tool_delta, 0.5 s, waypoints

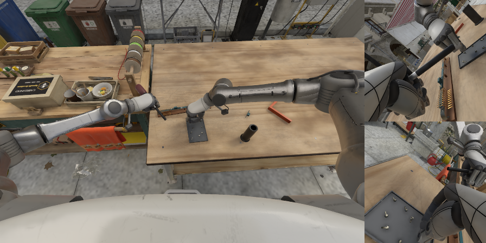R 63 650 400, 0 100 0, -99 0 -15, 0, tips 19 46 123, 19 57 124, 7 49 68, -11 47 60. L -135 615 466, 26 88 41, -81 43 -41, 0, tips 23 -67 114, 22 -45 68, 6 -43 69, -11 -40 64. Base. Head 0 58. Camera 683, 0 85 53, 100 0 0

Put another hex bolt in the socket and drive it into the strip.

R551498468500500444500t500507497i501494497m500500500r500500500 L539438540499499500500t501497498i500499497m500492496r499493492 B500500500
